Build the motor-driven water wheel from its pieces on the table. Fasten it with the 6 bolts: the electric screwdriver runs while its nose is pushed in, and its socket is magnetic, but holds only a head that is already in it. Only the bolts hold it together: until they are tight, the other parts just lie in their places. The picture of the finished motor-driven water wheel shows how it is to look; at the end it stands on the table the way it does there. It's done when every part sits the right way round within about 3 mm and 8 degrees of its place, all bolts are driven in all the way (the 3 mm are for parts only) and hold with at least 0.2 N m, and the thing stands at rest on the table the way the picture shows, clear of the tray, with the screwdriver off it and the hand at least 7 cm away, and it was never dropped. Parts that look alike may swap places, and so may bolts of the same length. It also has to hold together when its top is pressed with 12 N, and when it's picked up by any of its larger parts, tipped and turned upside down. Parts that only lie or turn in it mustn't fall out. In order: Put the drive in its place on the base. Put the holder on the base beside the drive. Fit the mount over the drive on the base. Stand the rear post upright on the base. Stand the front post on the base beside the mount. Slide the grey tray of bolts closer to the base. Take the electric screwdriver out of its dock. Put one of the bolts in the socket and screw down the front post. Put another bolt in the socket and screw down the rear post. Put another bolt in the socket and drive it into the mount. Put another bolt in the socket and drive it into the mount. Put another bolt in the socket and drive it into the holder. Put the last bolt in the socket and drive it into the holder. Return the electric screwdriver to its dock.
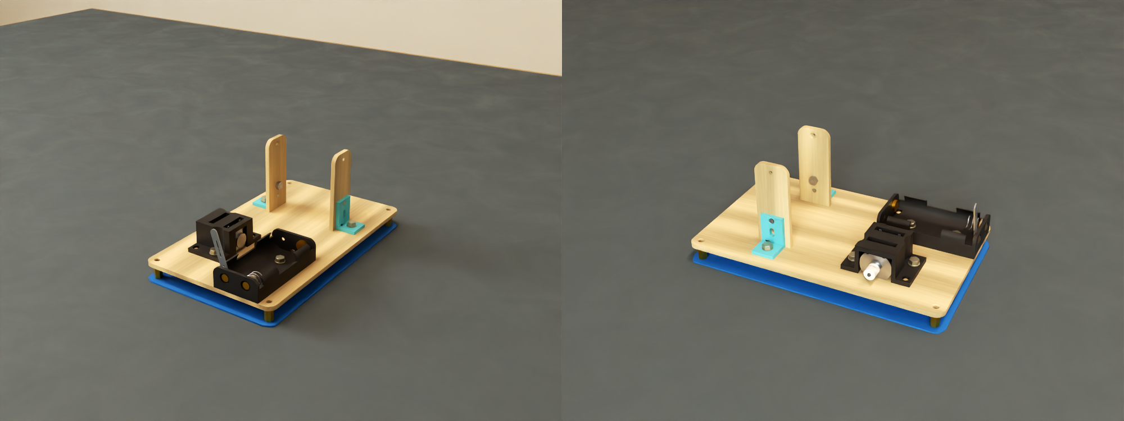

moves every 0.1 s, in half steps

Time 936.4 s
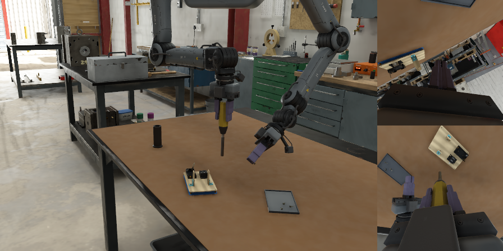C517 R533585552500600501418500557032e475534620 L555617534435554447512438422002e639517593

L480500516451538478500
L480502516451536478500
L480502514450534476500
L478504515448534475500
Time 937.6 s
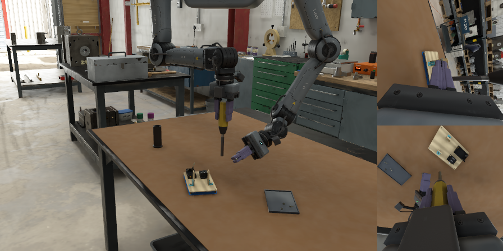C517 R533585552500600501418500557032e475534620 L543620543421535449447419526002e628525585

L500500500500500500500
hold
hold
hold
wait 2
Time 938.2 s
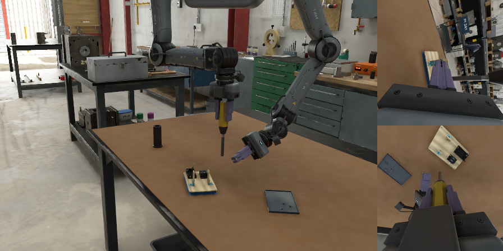C517 R533585552500600501418500557032e475534620 L543620543421535449447419526002e628525585

L493504505481510490500
L485512512458520480500
L479516517448524475500
L477518519445524474500
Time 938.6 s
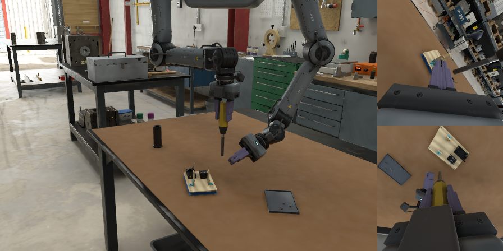C517 R533585552500600501418500557032e475534620 L540622546419531450443436552002e623527584

L479520519444524472500
L479520519446524471500
L479520519449522472500
L480518516452520476500
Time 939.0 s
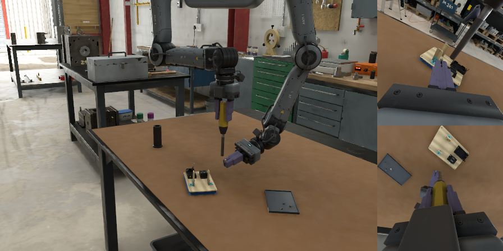C517 R533585552500600501418500557032e475534620 L535627551417528453447482583002e612531584

L485510512463514482500
L490502508474510488500
L497496503486506492500
L500492500
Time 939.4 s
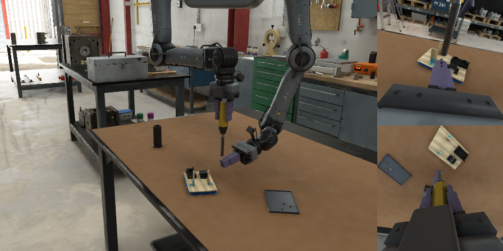C517 R533585552500600501418500557032e475534620 L533627552416527454452501588002e607532585

L502494499
hold
L499498503
hold
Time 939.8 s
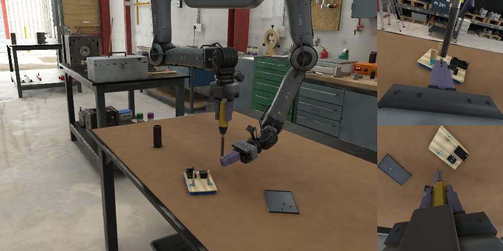C517 R533585552500600501418500557032e475534620 L533626552416527454452501588002e609532584

L502500499
hold
hold
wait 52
R499502498
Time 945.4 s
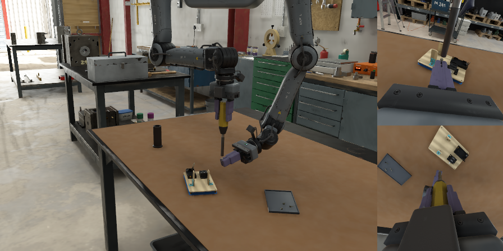C517 R533585552500600501418500557032e475534620 L533626552416527454452500588002e609532584

R501506497
R501508497
R499508498
R499506498500502500500
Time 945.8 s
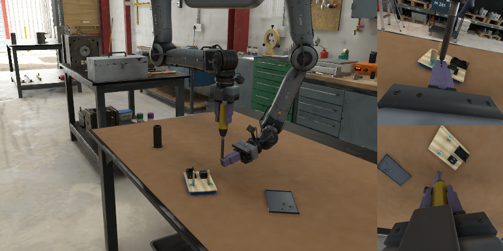C517 R533587552500600501418500557032e476534621 L533626552416527454452500588002e609532584

R500504500500506500500
R500502500500518500500
R499502498500532500500
R500502500500540500500
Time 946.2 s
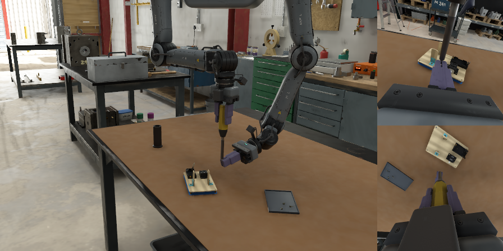C517 R533588551500600501429499571032e476534620 L533627552416528454452500588002e609532584

R503500501498544501500
R501502504498544501500
R499502503499542498500
R501502502499542498500
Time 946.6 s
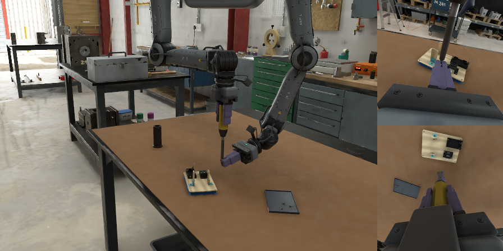C517 R533588552500600500457500590032e476534619 L533627552416528454452500588002e609532584

R500502500500544500500
R499502498500542500500
R499500498500542500500
R499500498500544500500
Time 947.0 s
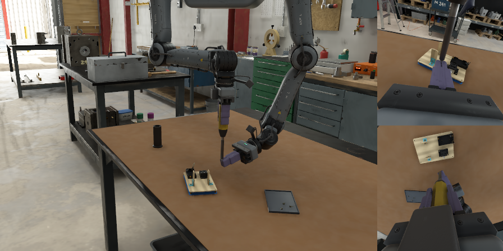C517 R533588552500600501489499599032e476534617 L533627552416528454452500588001e609532584

R501502497500544500500
R502502499500542500500
R502500499500542500500
R500500500499542498500
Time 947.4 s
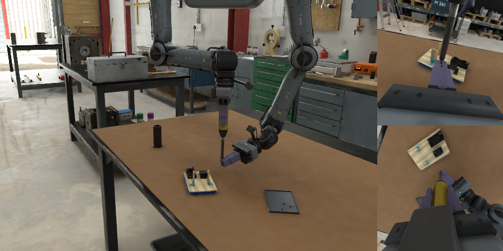C517 R533588552499600501522499597032e476533615 L533627552416528454452500588002e609532584

R501500502497542499500e500502504
R501500502498542501500
R500500500500542500500
R501500497500544500500
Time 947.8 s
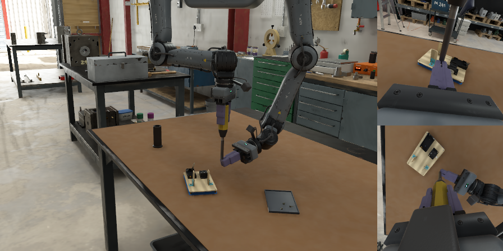C517 R533588552500600501553500585032e476533614 L533626552416527454452500588002e609532584

R502500499500542500500
R500500500500526500500
hold
R500500500500498500500
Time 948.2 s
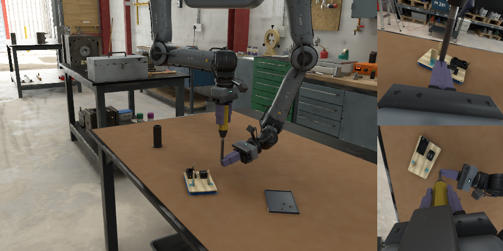C517 R533588552499600501566500575032e477533613 L533626552416528454452500588001e609532584

hold
L500498500498500501500
hold
hold
hold
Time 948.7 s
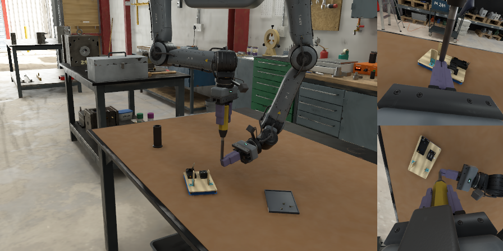C517 R533588552499600501565500576032e477533613 L533626552416527454452501588001e608532584

hold
hold
hold
R500498500
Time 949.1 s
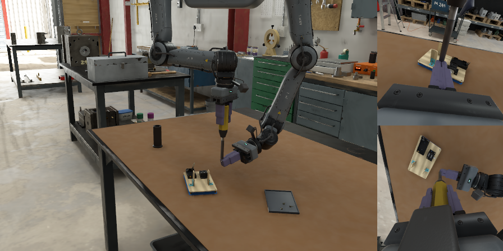C517 R533588552499600501565500576032e477533613 L533626552416527454452501588001e608532584

R500496500 L500500500
hold
hold
hold
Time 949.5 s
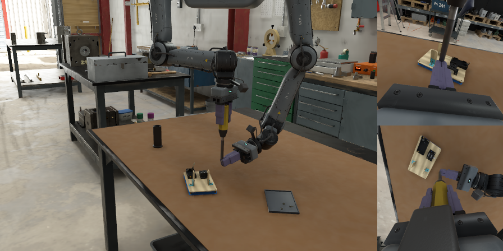C517 R533588552499600501565500576032e476533613 L533626552416527454452501588001e608532584

hold
hold
hold
hold
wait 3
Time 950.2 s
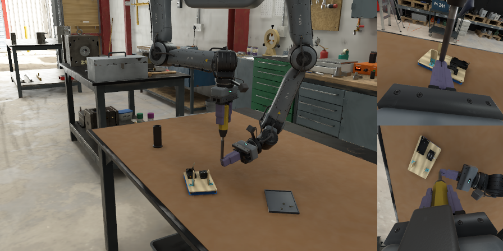C517 R533588552499600501565500576032e476533612 L533626552416527454452501588001e608532584

hold
hold
R499496498
hold
hold
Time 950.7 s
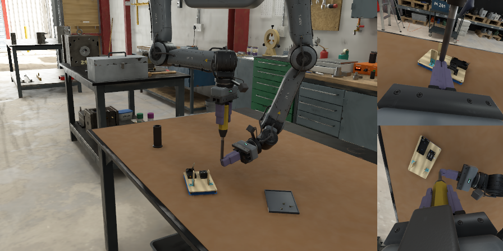C517 R533588552500600501565499576032e476533612 L533626552416527453452501588001e608532584

hold
hold
hold
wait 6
R500496500
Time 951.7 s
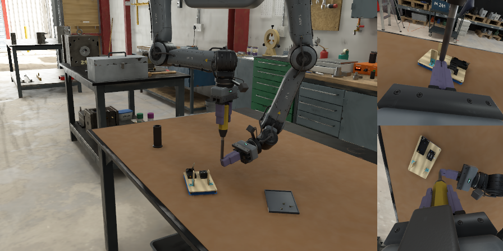C517 R533588552499600501565499576032e476533612 L533626552416527453452501588001e608532584

hold
hold
hold
hold
hold
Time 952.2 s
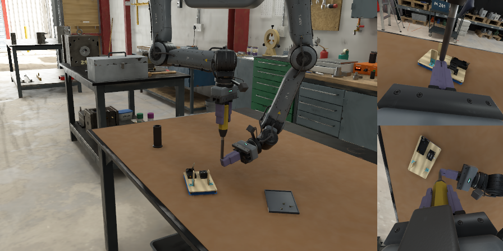C517 R533587552500600501565499576032e476533612 L533626552416527453452501588001e608532584

hold
hold
hold
hold
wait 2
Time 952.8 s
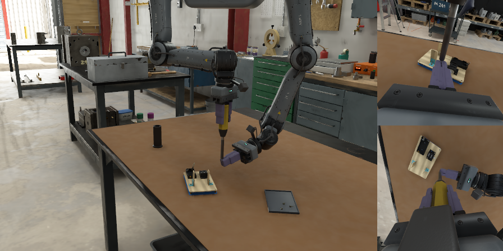C517 R533587552500600501565499576032e476533612 L533626552416527454452501588001e608532584

R499502498
R501502497500490500500
R501502497498478501500
R500502500497468499500
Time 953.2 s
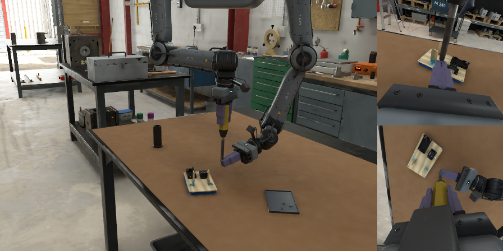C517 R533588552499600501556499583032e477533612 L533627552416527453452501588001e608532584

R497502499499460498500
R500500500499454498500
R500500500497454499500
R501500502497456499500
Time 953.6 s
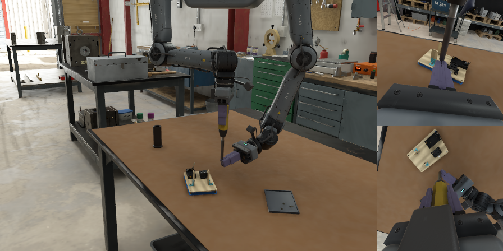C517 R533588552499600501525499597032e476533615 L533627552416527453452501588001e608532584

R499500503499456498500
R500500500500454500500
R499500496500456500500
R499500498500456500500
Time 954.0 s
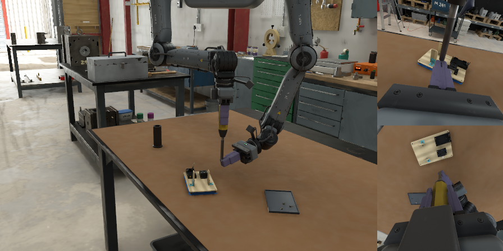C517 R532588552500600501490499600032e476534617 L533627552416527453452501588001e608532584

R501500497499456498500
R502500499499456498500
R502498499500454500500
R502498499499454498500
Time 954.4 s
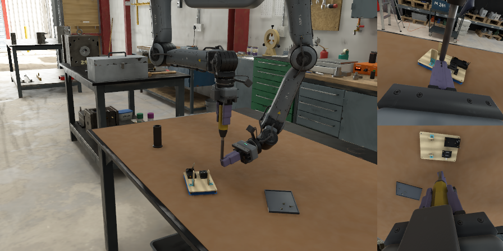C517 R533588552500600501456499590032e476534619 L533626552416527453452501588001e608532584

R502500499499456498500
R503500501499456498500
R500500500499456498500
R500500500499456498500
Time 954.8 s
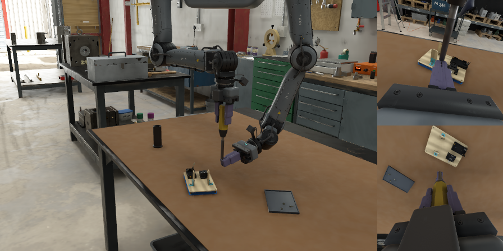C517 R533588552500600501428500570032e476534620 L533627552416527453452501588002e608532584

R499500498500456500500
R501500497500470500500
hold
hold
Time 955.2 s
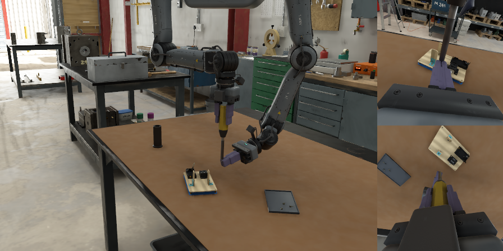C517 R533588552500600501417499556032e476534621 L533627552416527453452501588001e608532584

R500500500499502498500
hold
hold
hold
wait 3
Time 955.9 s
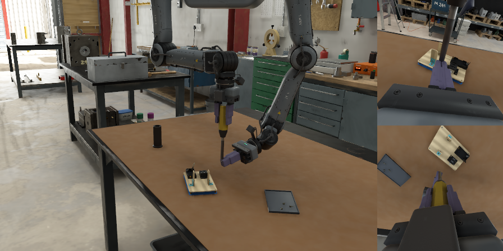C517 R533588552500600501418499557032e476534621 L533626552416527453452501588001e608532584

hold
R500498500
R499496498
hold
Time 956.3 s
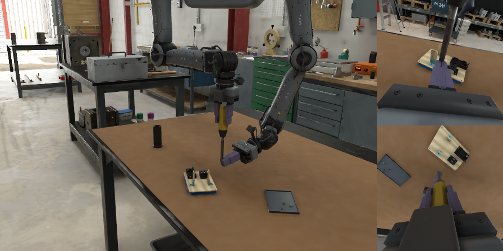C517 R533588552500600501418499557032e476534621 L533626552416527453452501588001e608532584

hold
R500496500
R500496500
hold
hold
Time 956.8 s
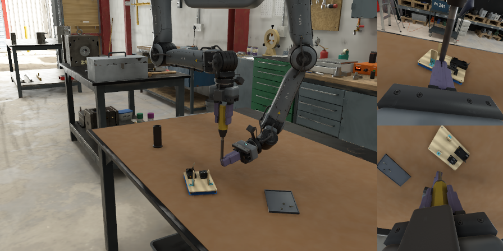C517 R533588552500600501418500557032e476534621 L533626552416527453452501588002e608532584

hold
hold
hold
hold
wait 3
